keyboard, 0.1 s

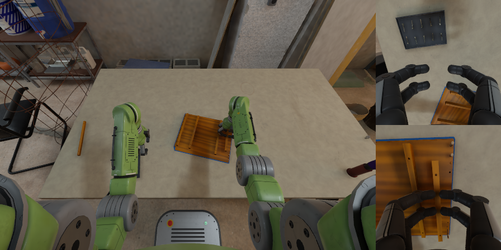R 228 781 458, 0 100 -1, 97 0 -26, 5, tips 18 -12 129, 18 9 129, -18 11 129, -18 -11 129. L -215 690 338, 0 100 0, 0 0 100, 32, tips 18 24 130, 18 -24 130, -18 -24 131, -18 24 131. Base. Head 0 56. Camera 1571, 0 83 56, 100 0 0

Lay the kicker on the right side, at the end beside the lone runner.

R> d3 f1 s1 x5 L> x1
